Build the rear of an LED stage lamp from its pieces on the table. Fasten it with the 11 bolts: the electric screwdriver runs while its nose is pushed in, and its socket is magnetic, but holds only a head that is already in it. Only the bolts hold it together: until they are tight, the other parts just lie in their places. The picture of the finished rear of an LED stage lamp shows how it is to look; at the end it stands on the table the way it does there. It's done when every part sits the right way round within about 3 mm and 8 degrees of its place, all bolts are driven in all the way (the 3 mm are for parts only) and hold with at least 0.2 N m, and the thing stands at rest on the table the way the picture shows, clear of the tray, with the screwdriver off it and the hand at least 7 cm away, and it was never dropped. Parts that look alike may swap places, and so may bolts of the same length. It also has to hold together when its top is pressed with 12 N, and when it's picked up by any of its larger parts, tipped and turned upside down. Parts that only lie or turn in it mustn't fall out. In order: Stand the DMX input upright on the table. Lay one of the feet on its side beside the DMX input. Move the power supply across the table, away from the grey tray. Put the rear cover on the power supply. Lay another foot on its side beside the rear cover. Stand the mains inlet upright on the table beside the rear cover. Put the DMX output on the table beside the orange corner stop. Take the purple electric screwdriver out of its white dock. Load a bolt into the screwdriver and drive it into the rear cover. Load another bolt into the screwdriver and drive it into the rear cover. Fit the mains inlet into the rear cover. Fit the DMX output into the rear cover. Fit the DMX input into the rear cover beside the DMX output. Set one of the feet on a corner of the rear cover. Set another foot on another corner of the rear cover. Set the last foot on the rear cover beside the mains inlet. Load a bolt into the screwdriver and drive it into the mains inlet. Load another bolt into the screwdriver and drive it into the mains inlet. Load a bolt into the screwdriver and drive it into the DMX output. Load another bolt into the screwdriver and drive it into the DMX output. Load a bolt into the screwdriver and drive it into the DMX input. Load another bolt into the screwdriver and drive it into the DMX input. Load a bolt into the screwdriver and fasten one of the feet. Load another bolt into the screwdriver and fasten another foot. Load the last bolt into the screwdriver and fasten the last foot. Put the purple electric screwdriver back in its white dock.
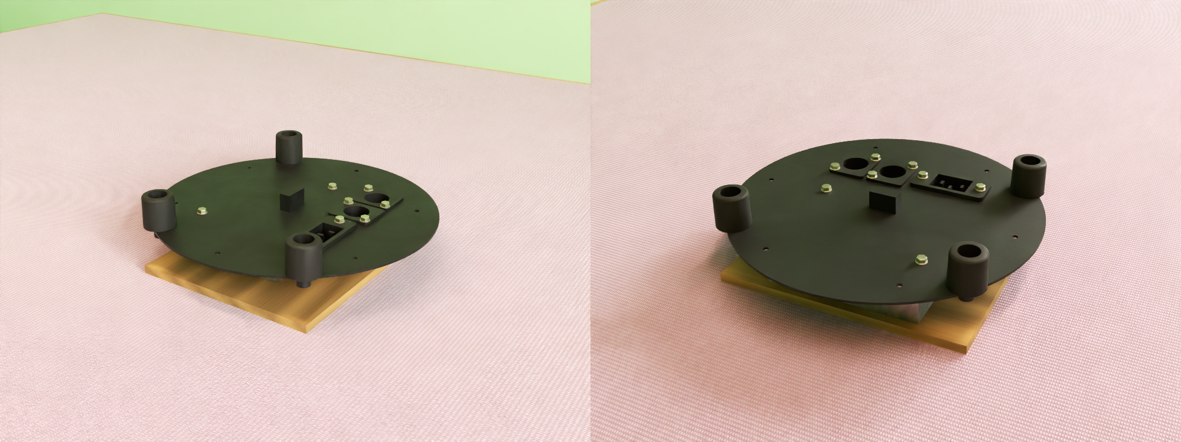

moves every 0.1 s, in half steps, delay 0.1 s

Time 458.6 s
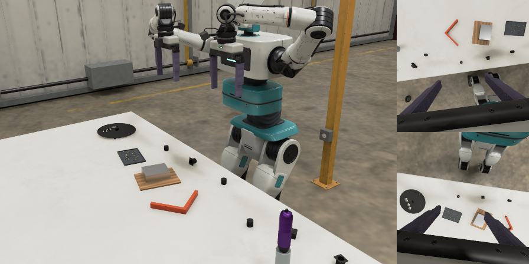C522 R466598657510600500560495420128e452560721 L523599586498600501440498580128e597538575

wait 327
R500500498 L502500499 B500500504
R504500493500498500500 L509500496500498500500 B500500513
R509500481500494500500 L520500492500494500500 B500500523
R512500474500492500500 L528500488500492500500 B500500532
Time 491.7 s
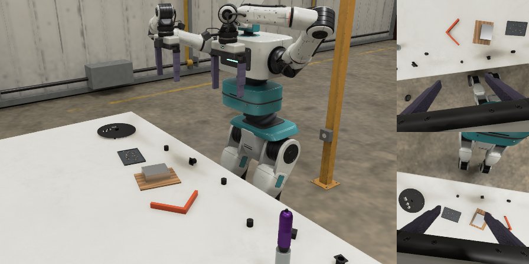C522 R467598653510600501563494422128e451560715 L528599585498600501437498578128e604538576

R515500473500492500500 L531500489500492500500 B500500541
R515500473500492500500 L533500491500492500500 B500500549
R514500475500494500500 L530500493500494500500 B500500556
R515500479500494502500 L528500494500494500500 B500500562
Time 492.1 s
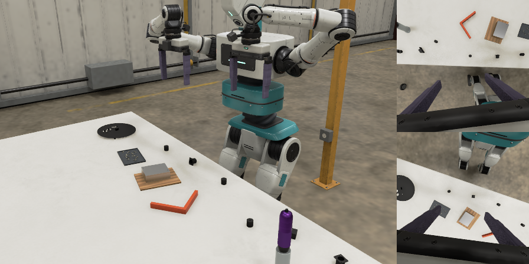C522 R479598632510599503579494438128e452560692 L553599578497600500421498562128e628541582

R515500481500494502500 L525500498500494500500 B500500568
R514498485500494500500 L523500499500494498500 B500500572
R513500489 L520500501500496498500 B500500575
R510500492498496500500 L514500501500496500500 B500500577
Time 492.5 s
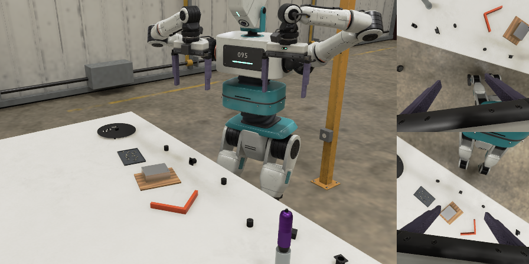C522 R498598610508599506592495461128e459559663 L584599578497600500408498539128e655544599

R508500494 L510500502 B500500579
R505500497 L508500502 B500500578
B500500576
R498500501 L496498499 B500500573
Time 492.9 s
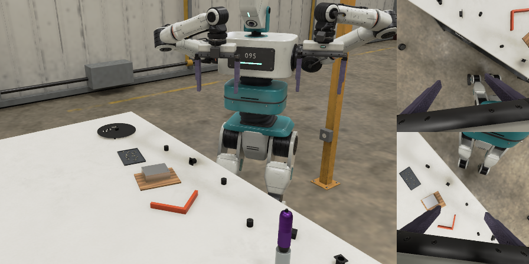C522 R519598597507600507598494483128e470559637 L610599584497600499402497517128e677545624

R493500504500502500500 L490498498 B500500569
R488500505 L487500495500502498500 B500500564
R485500505500504500500 L485500492500504500500 B500500557
R481500504500506500500 L482500490500506500500 B500500550
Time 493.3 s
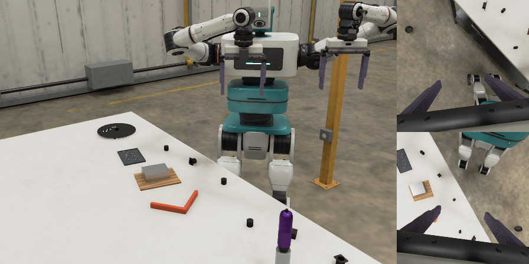C522 R539598589505600508600495503128e482559619 L630599594498600499400498497128e686543645

R478500505500506500500 L478500487500506500500 B500500543
R476500505500506500500 L477500486500506500500 B500500534
R474500504500506500500 L477500484500508500500 B500500525
R470500505500508500500 L474500481500508500500 B500500515
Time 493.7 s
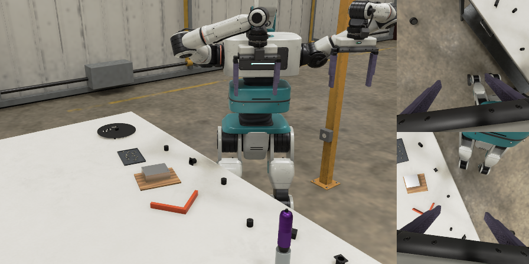C522 R547598587504600508599495510128e486560611 L637599600498600499401498490128e687540655

R468500507500508500500 L472500481500508500500 B501500506
R468500505500508500500 L472498481500508500500e481492475 B509500501
R477500503500506500500 L479500485500506500500 B523500499
R488502497 L489504487500504500500 B538500499
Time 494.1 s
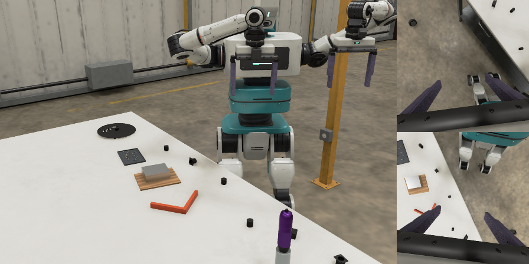C522 R542598584505600507600495506128e481561608 L633599593498600499400498495128e684538647

R495504495502502500500 L495504488 B548500500
B553500500
B551500499
B544500499
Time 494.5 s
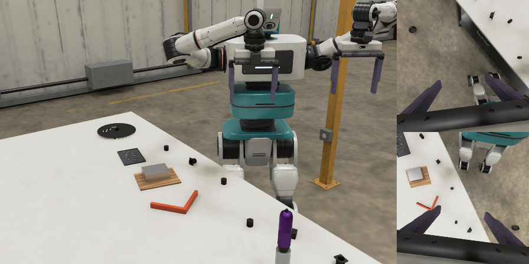C522 R541598561505600508600495504128e480561586 L632599569498600499400498496128e683538623

B532500500
L501498504 B516500500
B503500498
R494496507498502500500 L495496503498502500500 B498500491
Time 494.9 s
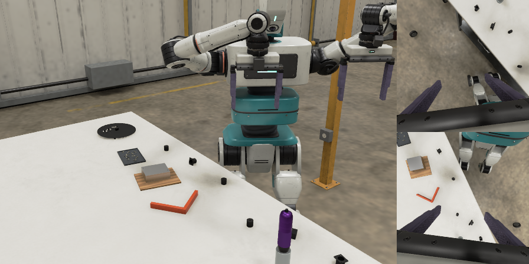C522 R541599552505600509600495504128e480561577 L632599559498600499400498496128e683538614

R484498507498504500500 L485498492498504500500 B498500481
R472502504500506498500 L475502484500506500500 B500500471
R468502505500508498500 L471502483502508500500 B501500463
R471500510500508500500 L471500485500508500500 B501500455
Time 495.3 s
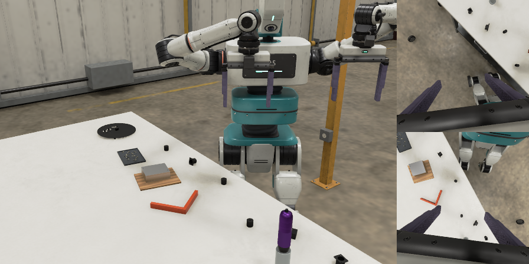C522 R527598557507600507599494491128e469562587 L619599553497600499400498509128e675536602

R475498511502508500500 L472500487498508500500 B500500447
R475498511502506500500 L474500490500506500500 B500500440
R477500511500506500500 L475500492500506500500 B500500435
R481500512500506500500 L477500494500506500500 B500500430
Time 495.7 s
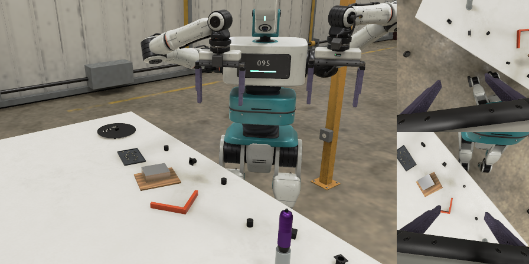C522 R505598570508600506595494468128e454562610 L593599544498600500405498532128e658534581

R485500511500504500500e488496516 L480500497500504500500 B500500426
R488500509500504500500 L484500498500504500500 B500500423
R492500508 L488498499 B500500422
R496500507500502500500 L492498500498502501500 B500500422
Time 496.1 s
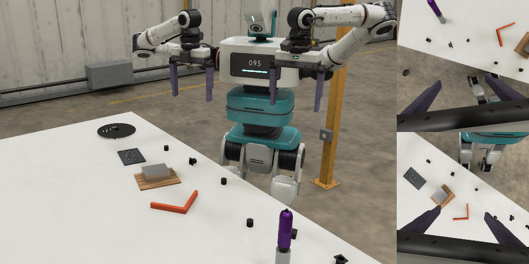C522 R486598587509600504585494447128e444562642 L565599541498600501415498553128e633534562

R499500504 L496500501 B500500422
B500500424
R500500498 L502500499 B500500427
R503500495502498500500 L509500498500498500500 B500500431
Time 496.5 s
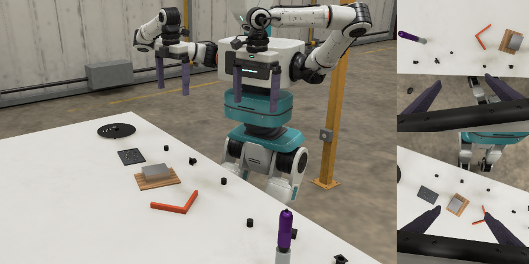C522 R470598612510599501567494426128e443562672 L534599547498600501433498574128e609534549

R507500489 L513500497 B500500435
R507500487500496500500 L516500493500496500500 B500500441
R506500483500496500500 L518500492500494500500 B500500449
R507500479500494500500 L521500491500494500500 B500500457
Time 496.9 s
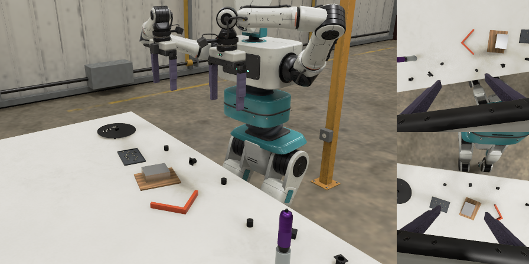C522 R464598628510599499554494416128e448562692 L517599554498600501445498583128e591534543

R510500476500492502500 L526502488500494500500 B500500464
R510500474500494502500 L526500486502494500500 B500500473
R508500473500494500500 L528500486500494500500 B500500482
R509500471500492500500 L530500487500492500500 B500500492
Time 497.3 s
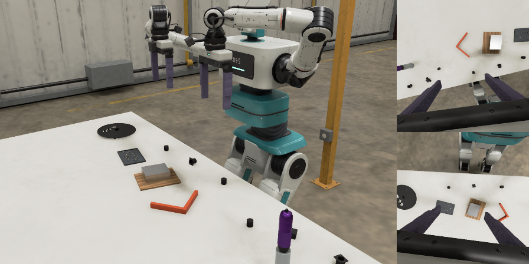C522 R463598632509600499551494414128e452561697 L513599556498600501449498586128e586536540

R509500471500492500500 L528500486500492500500
R508500475500494500500 L524500485500492500500
R504500484500496500500 L514500491
R501500494 L507500497
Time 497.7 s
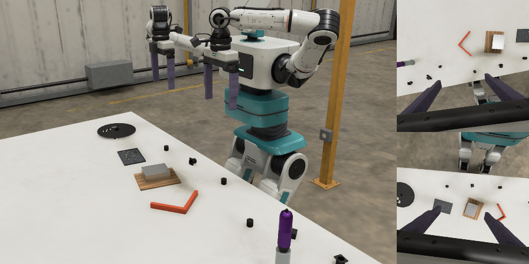C522 R464598627510600500555495417128e453561692 L518599553497600501444498583128e591537539

R500500498
hold
hold
hold
hold
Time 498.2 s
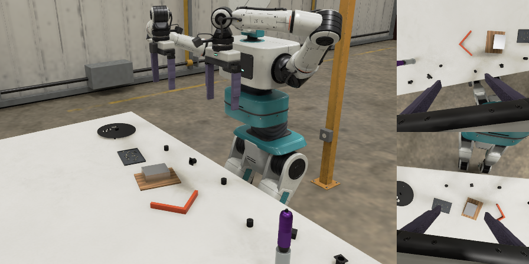C522 R464598627510600500555494417128e453561691 L518599553498600501444498583128e592537539

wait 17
R504512499502498499460 L512500482
R511534498508496494460e501500496 L536500451
R519558498511494488460e504496493 L550500430
R524576495516492485460e503496486 L553500422
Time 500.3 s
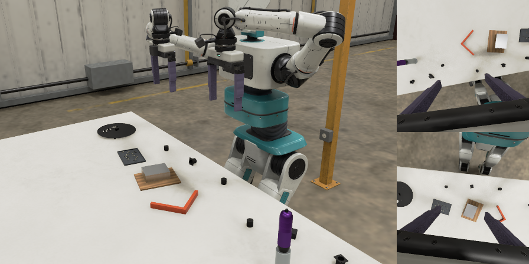C522 R466605626514599505558496418099e453561691 L525599544497600501444497583128e599542536

R526590496517490481460e503508472 L541500440
R526594494517490479460 L517500471
R529594492517490479460
R531592491517490479464
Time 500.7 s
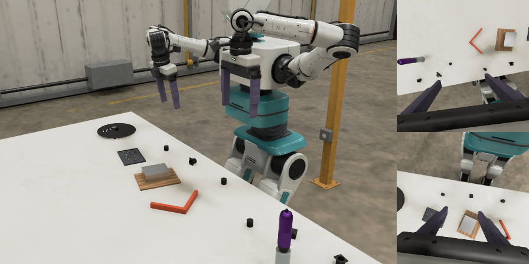C522 R472625625528594520563498423057e453568682 L530599536497600501444498583128e603546534

R531592491517492479500
R531594491515492479500e510558451
R529594492515490479500 L500500500
R526594494515490481500
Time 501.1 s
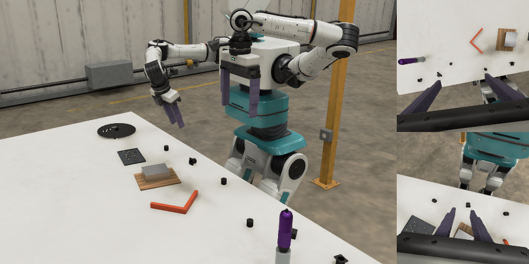C522 R477643622540585533567497426043e456581670 L530599536498600501444498583128e603545534

R526594494515492481500
R527588490513492478500
R523578491510494482500
R517566498506496491500
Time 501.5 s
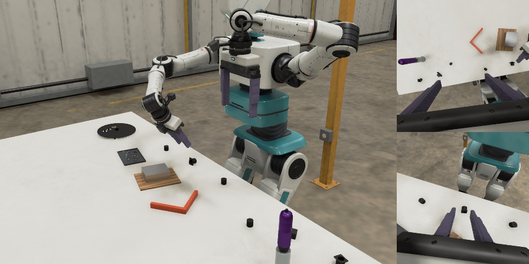C522 R482664620551573545571493430043e464597658 L530599536498600501444498583128e603545534

R510550502
R505534505
R503520505
hold
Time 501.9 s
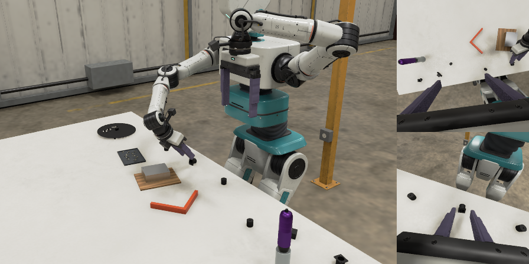C522 R484674621552571547572493431043e466602657 L530599536498600501444498583128e603545534

hold
hold
hold
hold
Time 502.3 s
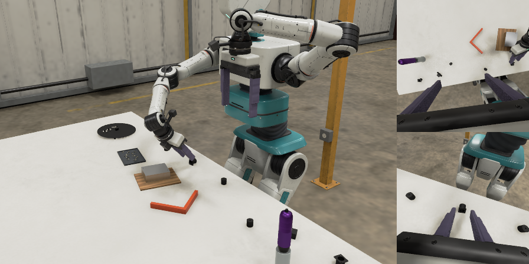C522 R484674621552571547572493431043e466602658 L530599536498600501444498583128e603545534

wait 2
R501508502
R504518507
R508524510
R508524510
